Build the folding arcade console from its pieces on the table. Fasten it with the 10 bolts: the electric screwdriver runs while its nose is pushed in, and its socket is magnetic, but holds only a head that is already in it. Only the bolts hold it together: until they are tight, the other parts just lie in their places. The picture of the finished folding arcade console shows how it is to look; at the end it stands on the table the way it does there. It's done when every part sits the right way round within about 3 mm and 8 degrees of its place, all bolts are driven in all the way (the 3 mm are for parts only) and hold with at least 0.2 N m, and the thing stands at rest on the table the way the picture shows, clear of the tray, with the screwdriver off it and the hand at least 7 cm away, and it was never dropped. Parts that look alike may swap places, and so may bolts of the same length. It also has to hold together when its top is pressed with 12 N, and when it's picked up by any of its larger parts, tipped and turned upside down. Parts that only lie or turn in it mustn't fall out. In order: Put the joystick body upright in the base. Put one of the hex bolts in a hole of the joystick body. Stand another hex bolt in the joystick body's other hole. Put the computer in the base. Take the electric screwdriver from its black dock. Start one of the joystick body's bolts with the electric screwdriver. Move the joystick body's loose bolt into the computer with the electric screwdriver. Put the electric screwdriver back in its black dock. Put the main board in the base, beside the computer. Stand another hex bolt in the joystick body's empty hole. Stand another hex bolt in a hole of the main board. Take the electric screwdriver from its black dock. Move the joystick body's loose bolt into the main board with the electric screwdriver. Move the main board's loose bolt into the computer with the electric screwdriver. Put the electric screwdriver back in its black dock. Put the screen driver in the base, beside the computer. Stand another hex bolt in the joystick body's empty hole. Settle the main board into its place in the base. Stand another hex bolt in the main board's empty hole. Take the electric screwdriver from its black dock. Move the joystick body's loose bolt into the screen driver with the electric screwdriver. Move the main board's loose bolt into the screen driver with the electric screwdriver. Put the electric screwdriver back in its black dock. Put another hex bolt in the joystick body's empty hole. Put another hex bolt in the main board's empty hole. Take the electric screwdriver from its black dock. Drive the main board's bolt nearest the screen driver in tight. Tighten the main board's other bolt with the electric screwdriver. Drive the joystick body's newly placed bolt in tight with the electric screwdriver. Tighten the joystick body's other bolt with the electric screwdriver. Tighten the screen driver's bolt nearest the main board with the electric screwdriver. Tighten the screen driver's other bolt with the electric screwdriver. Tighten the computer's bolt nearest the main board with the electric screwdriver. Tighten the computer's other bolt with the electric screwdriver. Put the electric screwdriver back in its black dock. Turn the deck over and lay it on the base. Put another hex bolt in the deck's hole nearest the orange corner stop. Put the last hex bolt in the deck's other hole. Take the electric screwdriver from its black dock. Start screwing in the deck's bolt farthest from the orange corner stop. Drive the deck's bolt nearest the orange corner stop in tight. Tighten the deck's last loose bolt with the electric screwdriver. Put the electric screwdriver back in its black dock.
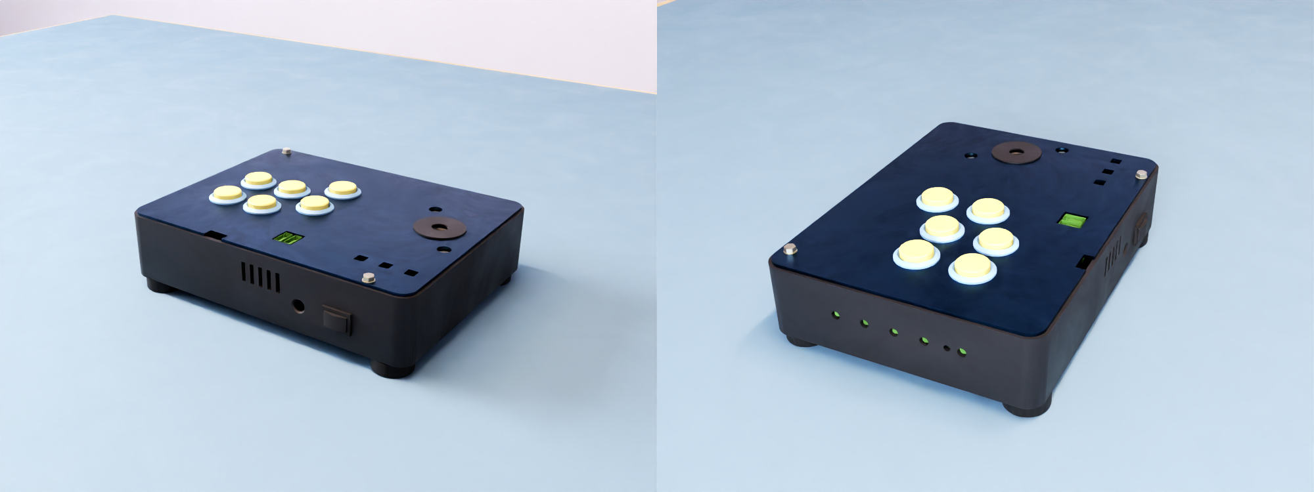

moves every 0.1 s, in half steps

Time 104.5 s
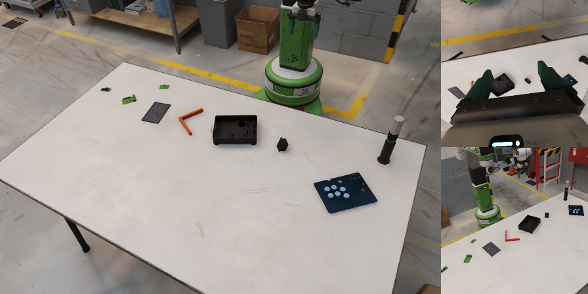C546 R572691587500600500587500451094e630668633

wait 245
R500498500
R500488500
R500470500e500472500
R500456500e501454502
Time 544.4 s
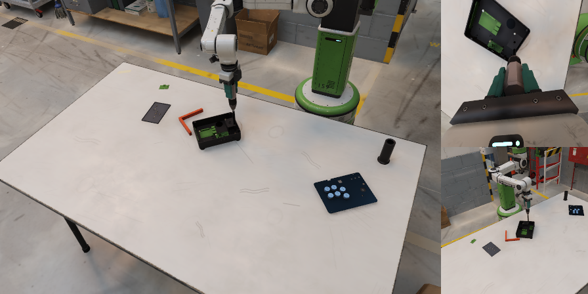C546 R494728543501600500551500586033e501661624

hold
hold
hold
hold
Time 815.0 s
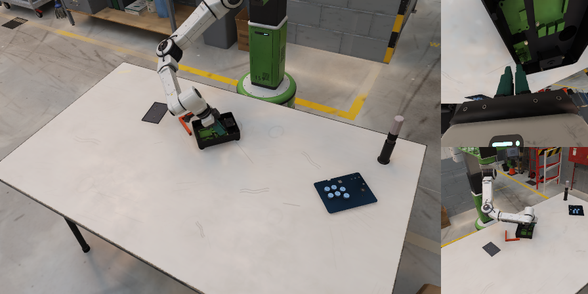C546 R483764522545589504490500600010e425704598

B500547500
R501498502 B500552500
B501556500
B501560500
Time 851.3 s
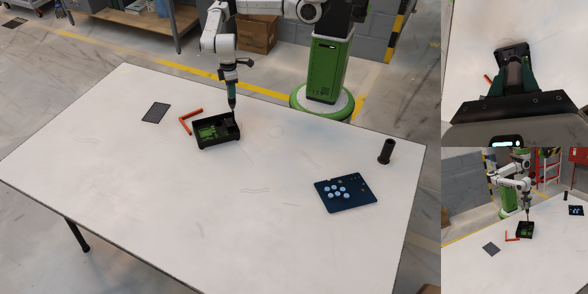C546 R493727543501600500522500402033e495666625

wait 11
R500496500
R500494500
R500492500
R500490500
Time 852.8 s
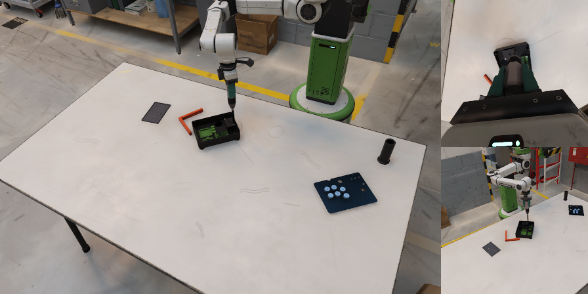C546 R493726543501600500522500402033e495666625

R500484500
R497476499500498500500
R488472495500494500500
R471472488500490500500
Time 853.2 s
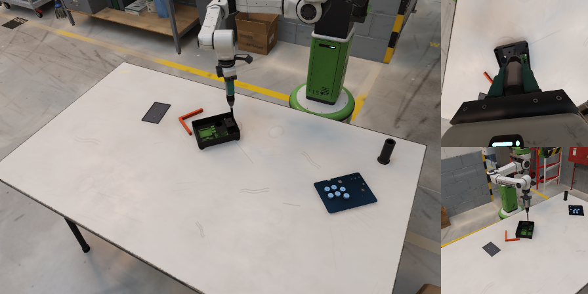C546 R491722542501600500525500403033e495663625

R452478480501484502500
R437488474499478503500
R429496471498476501500
R431496470498476501500
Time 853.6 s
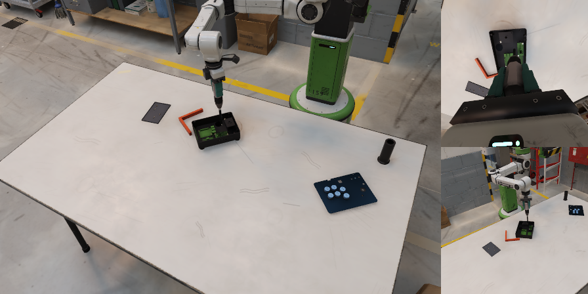C546 R478720536501600500540499408033e492661619

R440496474501480502500
R453496479501484502500
R468500485499488503500
R482506491499492503500
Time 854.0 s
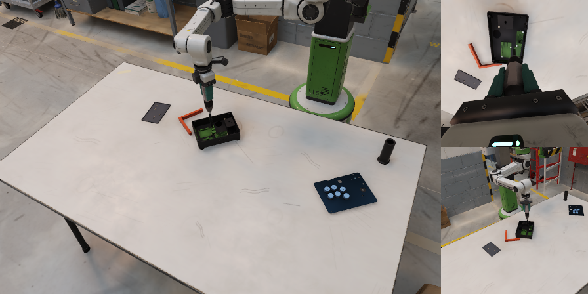C546 R469720532499600499550500413033e490661613

R492506497
R497502499
hold
hold
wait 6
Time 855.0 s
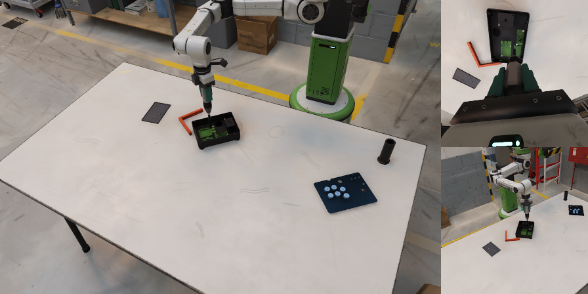C546 R468722532499600500551500414033e490661612

hold
hold
hold
hold
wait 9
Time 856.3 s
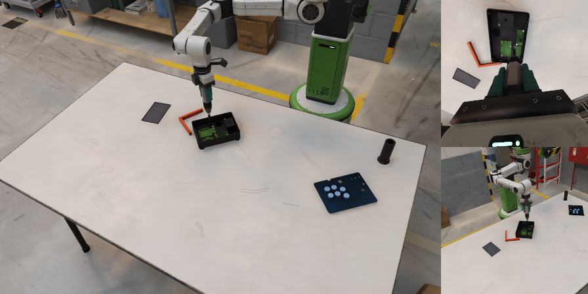C546 R468721532499600500551500414033e490661612

R500500500
R502512499
R504526498
R504538498
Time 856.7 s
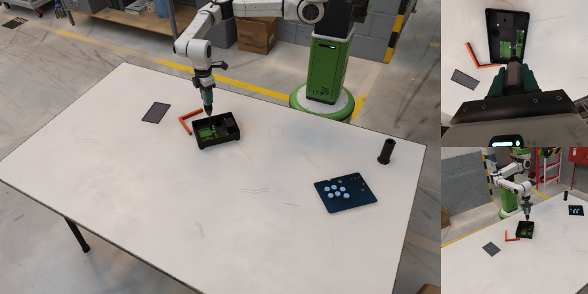C546 R468726532499600499551500414033e490663612

R503544501
R503536501
R501522502
R501510502
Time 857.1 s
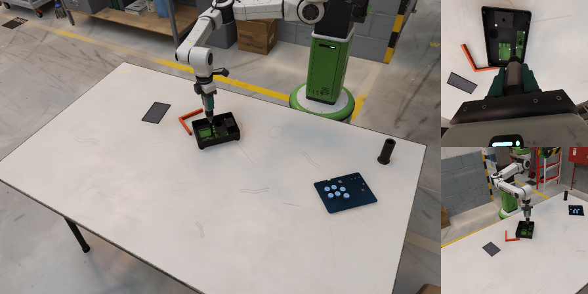C546 R469733532499600500551500414033e491667612

R501504502
R500500500
hold
R500498500
hold
R500498500
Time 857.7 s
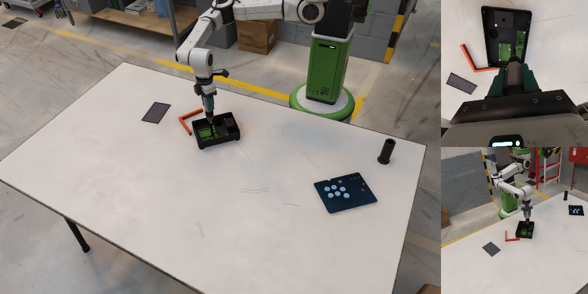C546 R469734532499600500551500414033e491668612

R500500500
hold
R500500500
R500500500
R500502500
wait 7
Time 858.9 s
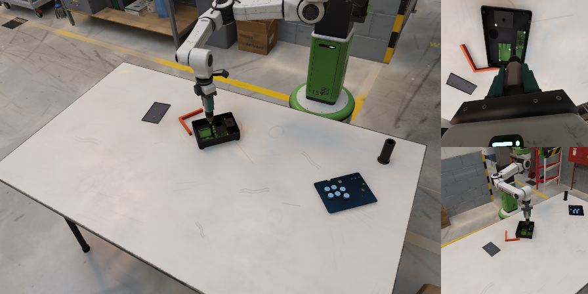C546 R468734532499600500551500414033e491668611

hold
R500498500
R500494500
R500494500
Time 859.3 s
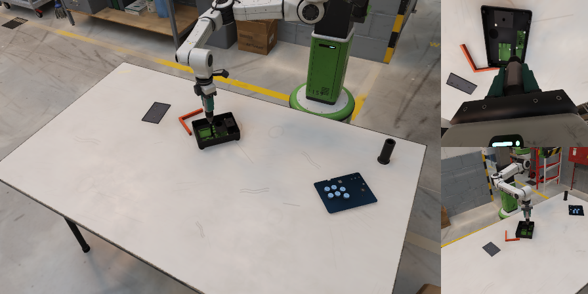C546 R468734532499600500551500414033e491668611

R500492500
R500496500e502508499
R500498500
hold
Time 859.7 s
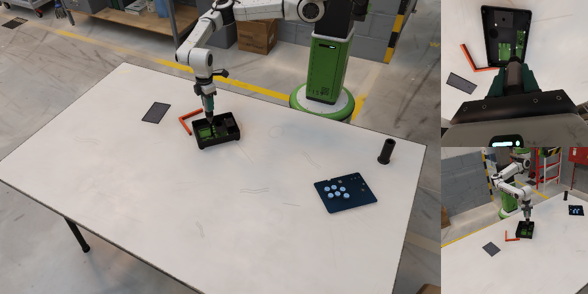C546 R468734532499600500551500414033e491669611

R500500500
R500500500
hold
R501500502
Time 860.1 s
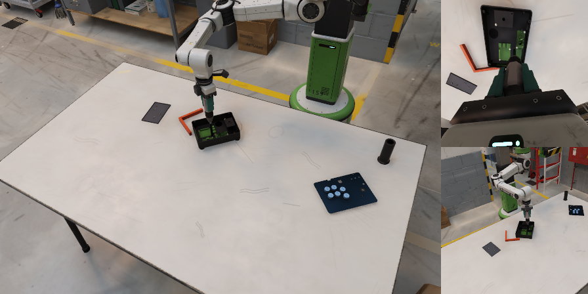C546 R468734532499600500551500414033e491669611

hold
R500498500
R500498500
hold
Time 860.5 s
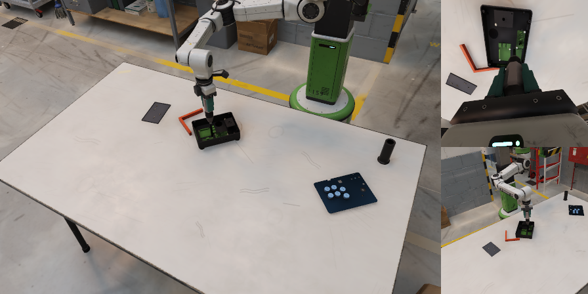C546 R468735532499600500551500414033e491670611

hold
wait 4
R502498499
R501500497
R501502497
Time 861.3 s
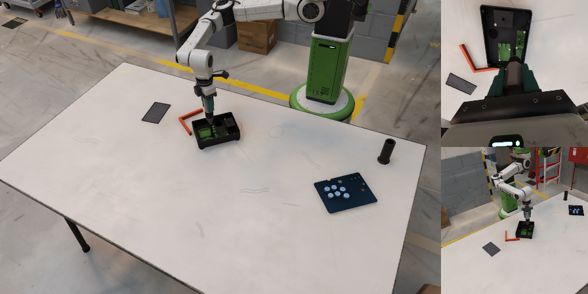C546 R468735531499600500551500414033e491670611

R500500500
hold
R500498500
hold
hold
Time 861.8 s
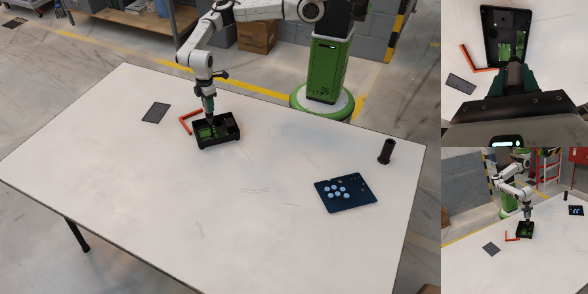C546 R468735532499600500551500414033e491670611

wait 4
R501500502
hold
R500504500
hold
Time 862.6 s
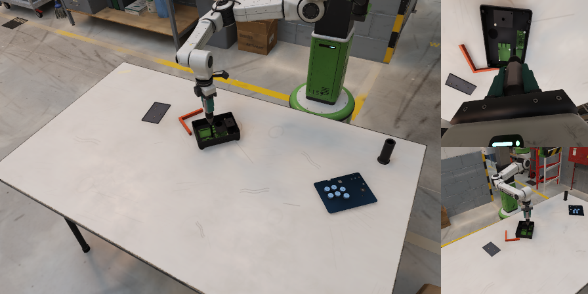C546 R468736532499600500551500414033e491670611

R500504500
R500504500
R501506502
hold
R502506499
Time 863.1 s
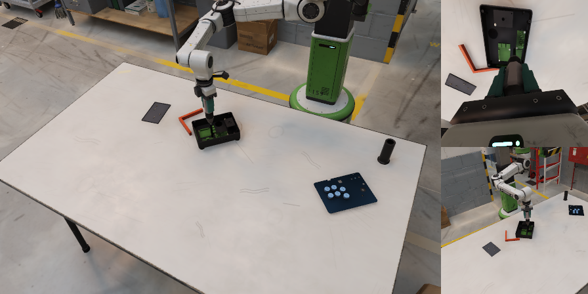C546 R468736532499600499551500414033e491670611

hold
R500506500
R501506502499500498500
hold
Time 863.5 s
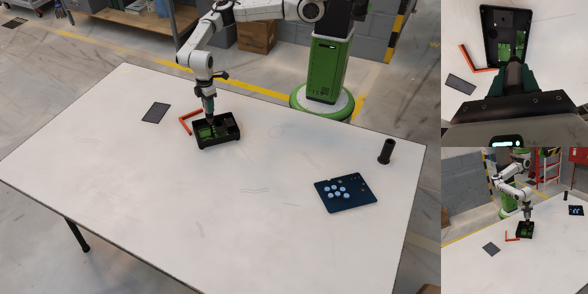C546 R468736532499600500551500414033e491670611

hold
hold
R500502500
R500500500
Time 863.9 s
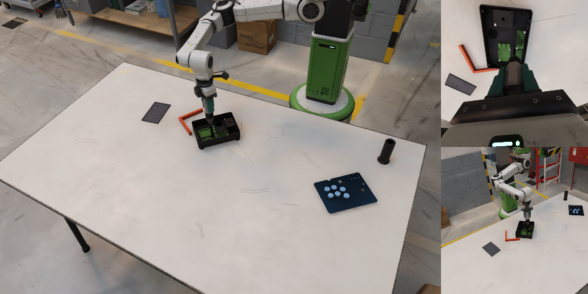C546 R468736532499600500551500414033e491670611

R502500499
R502500499
hold
hold
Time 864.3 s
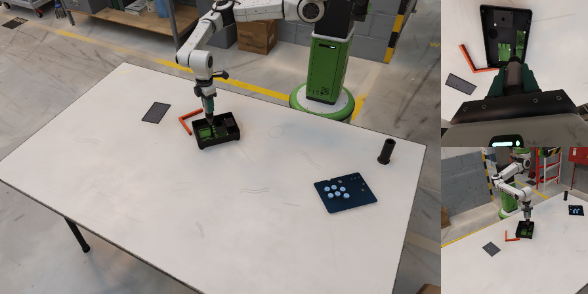C546 R468736532499600500550500414033e491670611

hold
hold
hold
hold
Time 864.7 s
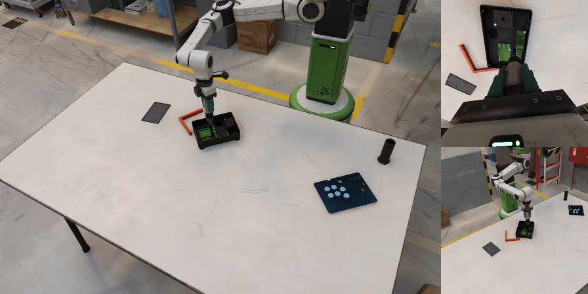C546 R468736532499600500550500414033e491670611

hold
hold
hold
hold
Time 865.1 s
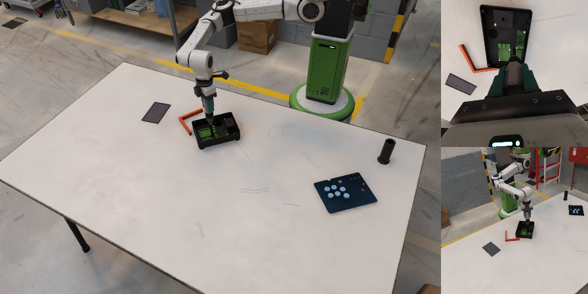C546 R468736532499600500550500414033e491670611

hold
hold
hold
hold
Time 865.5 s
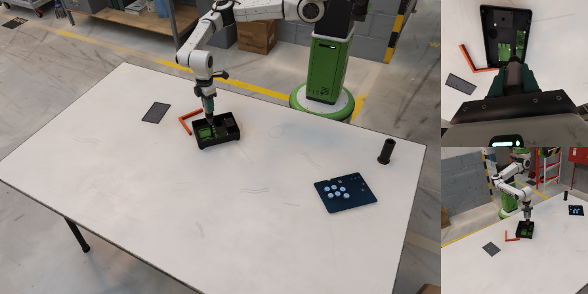C546 R468736532499600500550500414033e491670611

hold
hold
hold
hold
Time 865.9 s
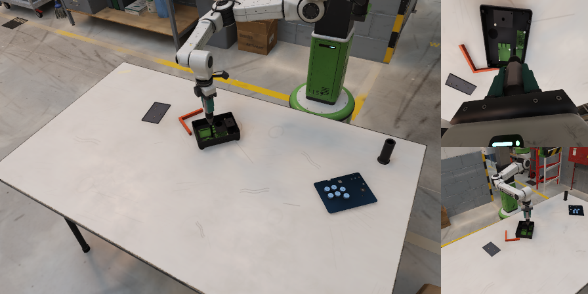C546 R468736532499600500550500414033e491670611

hold
hold
hold
hold
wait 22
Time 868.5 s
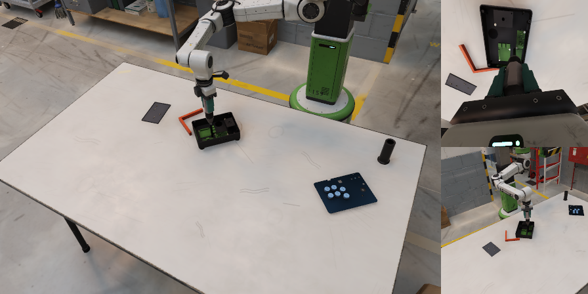C546 R468736532499600500550500414033e491670611

hold
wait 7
R501502502
R500502504497500499500
R497502508495500498500
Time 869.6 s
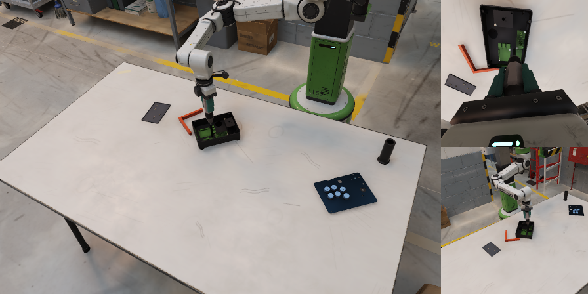C546 R468736532499600498551499414033e491670612

R495502516489500496500
R492504529482500496500
R490506539475500495500
R489508544471500492500
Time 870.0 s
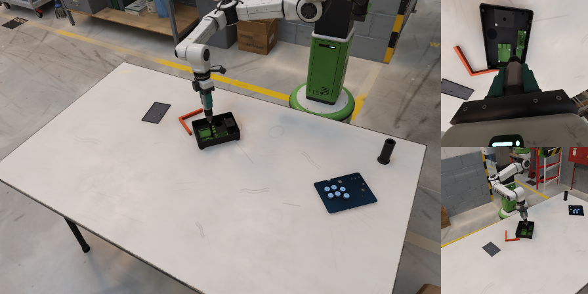C546 R466736539503599483550484415033e495675622

R489510544471500492500
R488512542471500492500
R490512539471500492500
R492512529477500494500
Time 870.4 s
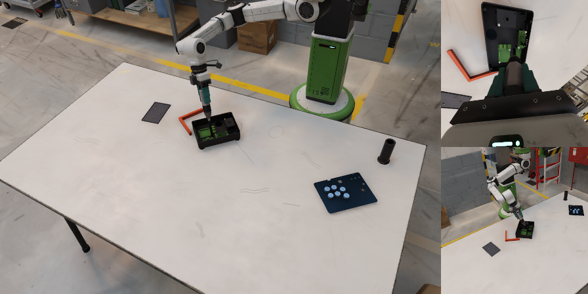C546 R464739547509592463549463421033e505685636

R496510518485500497500
R496504506
R499498503
R498496501
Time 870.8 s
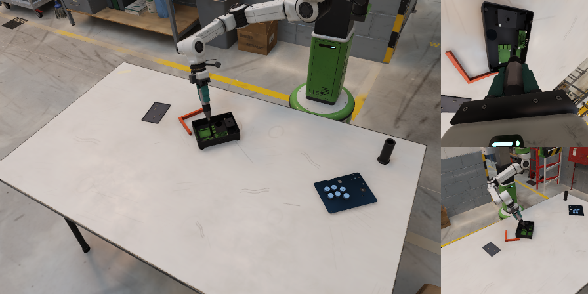C546 R464739549510591459548459422033e508688638

R499492503
R498486505
R499480507
R497474513
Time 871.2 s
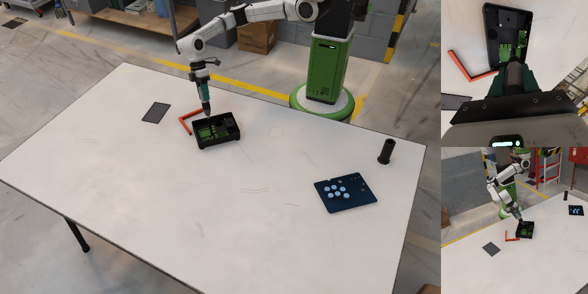C546 R463737550510591459548459422033e508687639

R498466514
R497456513502500499500
R501450502507500501500
R509452482515500503500
